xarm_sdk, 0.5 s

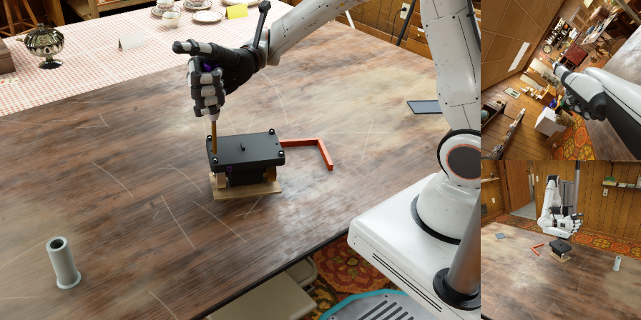R 385 373 343, -88 48 1, 48 88 -2, 0, tips 93 135 113, 31 62 99, 7 61 98, -16 56 93, -41 64 95. Camera -271 785 766, 66 -46 -60, -58 -82 0
arm.set_servo_cartesian([385.3, 373.3, 343.1, -61.8, -88.9, 33.2])
arm.set_gripper_position(0)
arm.move_thumb(93.2, 134.6, 113.0)
arm.move_index(31.4, 61.8, 99.0)
arm.move_middle(6.8, 61.0, 98.2)
arm.move_ring(-16.4, 55.7, 93.1)
arm.move_little(-40.8, 63.7, 95.1)

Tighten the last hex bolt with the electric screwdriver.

arm.set_servo_cartesian([387.3, 376.8, 337.2, -86.6, -88.4, 56.6])
arm.move_thumb(91.3, 135.6, 113.1)
arm.move_index(31.7, 63.1, 94.4)
arm.move_middle(6.9, 62.7, 94.4)
arm.move_ring(-16.5, 57.5, 90.6)
arm.move_little(-40.8, 64.1, 94.5)
